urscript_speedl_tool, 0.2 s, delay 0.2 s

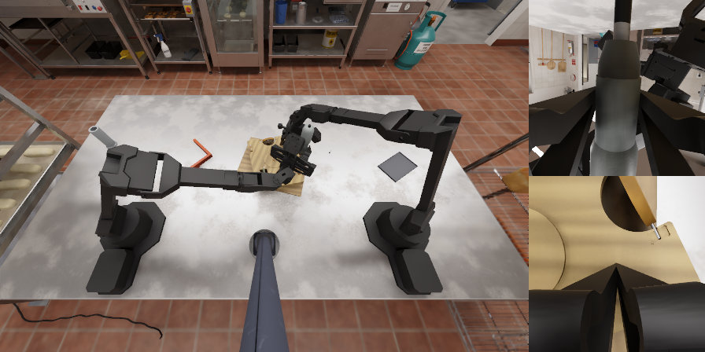R 79 603 512, -34 94 7, 21 0 98, 0. L 138 475 398, 56 17 81, -82 0 57, 29. Head 0 60. Camera 1412, 0 87 50, 100 0 0

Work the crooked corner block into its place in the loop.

speedl(in_tool([0.000, 0.000, 0.000, 0.00, 0.00, 0.00]), a=5) # right
rq_move(255) # right
speedl(in_tool([-0.002, 0.015, 0.010, -0.03, 0.00, 0.09]), a=5) # left
rq_move(181) # left
set_head([0.00, 0.00])
